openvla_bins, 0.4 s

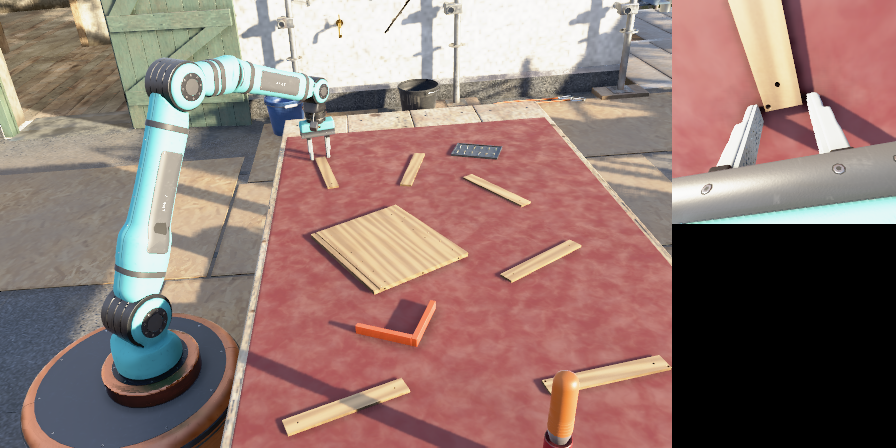R -54 -232 2075, 9 87 49, -98 17 -12, 44. Base. Camera 832, -8 -87 -49

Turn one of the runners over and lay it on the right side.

128 129 128 128 128 128 102 128 128 128
